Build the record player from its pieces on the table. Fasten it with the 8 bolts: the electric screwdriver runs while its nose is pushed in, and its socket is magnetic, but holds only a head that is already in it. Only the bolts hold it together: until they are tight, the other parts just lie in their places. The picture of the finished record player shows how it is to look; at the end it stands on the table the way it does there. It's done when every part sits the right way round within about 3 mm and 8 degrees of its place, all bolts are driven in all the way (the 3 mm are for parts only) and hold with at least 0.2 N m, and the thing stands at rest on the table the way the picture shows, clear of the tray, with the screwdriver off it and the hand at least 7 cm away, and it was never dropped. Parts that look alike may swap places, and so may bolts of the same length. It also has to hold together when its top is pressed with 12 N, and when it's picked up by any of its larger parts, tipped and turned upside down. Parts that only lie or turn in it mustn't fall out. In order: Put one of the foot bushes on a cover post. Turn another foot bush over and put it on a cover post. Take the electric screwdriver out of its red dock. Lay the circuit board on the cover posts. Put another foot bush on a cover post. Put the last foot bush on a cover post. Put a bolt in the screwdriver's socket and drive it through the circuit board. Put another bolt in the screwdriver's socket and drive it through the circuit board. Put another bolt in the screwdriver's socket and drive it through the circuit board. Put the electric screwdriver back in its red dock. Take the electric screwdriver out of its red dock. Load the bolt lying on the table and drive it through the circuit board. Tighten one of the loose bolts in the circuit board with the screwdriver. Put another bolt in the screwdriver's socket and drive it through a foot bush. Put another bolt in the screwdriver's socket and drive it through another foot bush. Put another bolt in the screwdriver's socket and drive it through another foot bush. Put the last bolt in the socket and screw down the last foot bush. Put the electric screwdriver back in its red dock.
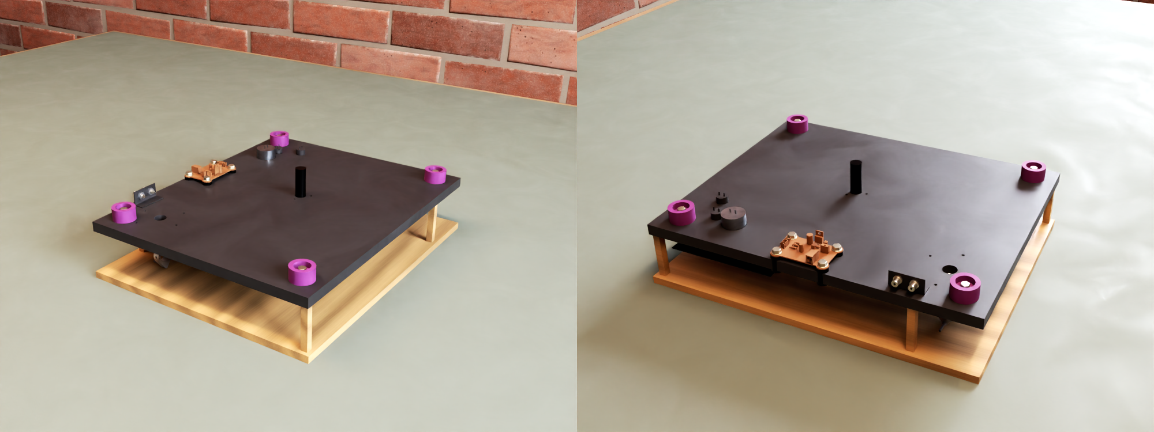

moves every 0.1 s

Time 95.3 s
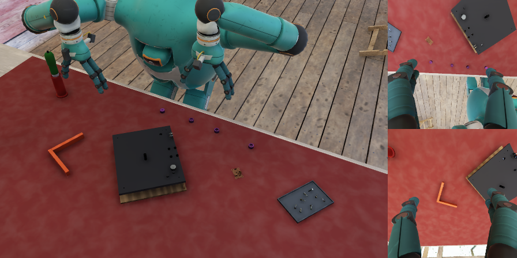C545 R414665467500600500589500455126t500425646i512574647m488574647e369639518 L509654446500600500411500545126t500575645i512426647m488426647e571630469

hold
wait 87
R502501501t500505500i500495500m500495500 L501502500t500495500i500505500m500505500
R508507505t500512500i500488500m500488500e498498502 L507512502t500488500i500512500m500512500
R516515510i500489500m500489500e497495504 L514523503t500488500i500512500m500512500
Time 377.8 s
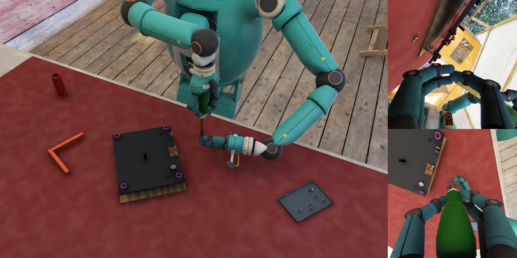C545 R507674442501600501576499565018t500483645i512521646m488514646e457622496 L505707443402500520488420442000t500504628i512496630m488495631e612670473

R500498500
R500497501500502500500 Lt500498499m500503497
Li500503499m500504497
R500499500
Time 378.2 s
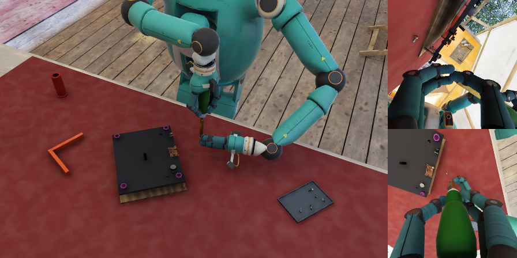C545 R507674442500600501578499562018t500483645i512521646m488514646e457621496 L505707443402500520488420442000t500504628i512496630m488496631e612670473

Lt500497499i500503498
Li500503498m500504497
Li500504498
R500498500
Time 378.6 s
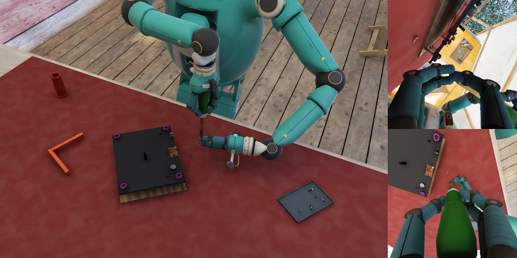C545 R507674442500600501578499562018t500483645i512521646m488514646e457621496 L505707443402500520488420442000t500503628i512496630m488496631e612670473

Lm500504497
R500498500 Lt500497498
hold
hold
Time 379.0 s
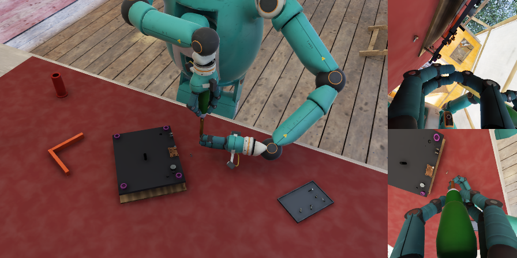C545 R507674442500600501578499562018t500483645i512521646m488514646e457621496 L505707443402500520488420442000t500503628i512496630m488496631e612670473

hold
Lm500504497
Lt500497499
hold
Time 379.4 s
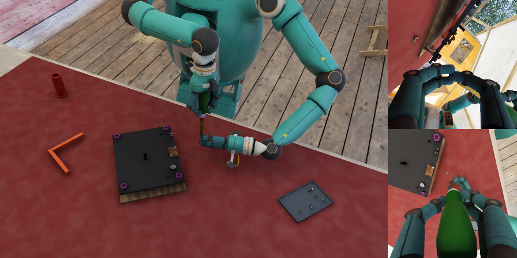C545 R507673442500600501578499562018t500483645i512521646m488514646e457621496 L505707443402500520488420442000t500503628i512496630m488496631e612670473

hold
Lt500498499
hold
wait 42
R500498501
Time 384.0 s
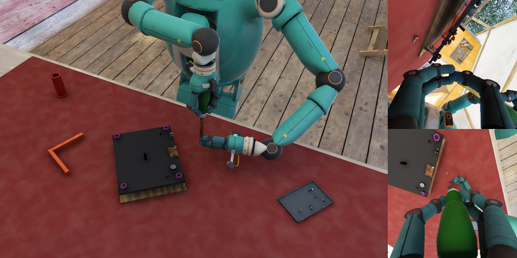C545 R507673442500600501578499562018t500483645i512521646m488514646e457621496 L505707443402500520488420442000t500503628i512496630m488496631e612670473

R500494500
R499490500500500499500
R495488500498500493500
R489489500496500488500
